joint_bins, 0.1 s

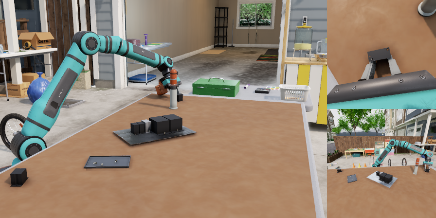R joints -55 30 80 -32 70 -82, 661 652 19, 43 -27 -86, -53 -85 0, 34. Camera 1116 -1372 475, -25 94 -25, 97 26 0

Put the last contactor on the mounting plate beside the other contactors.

128 127 127 128 130 127 57
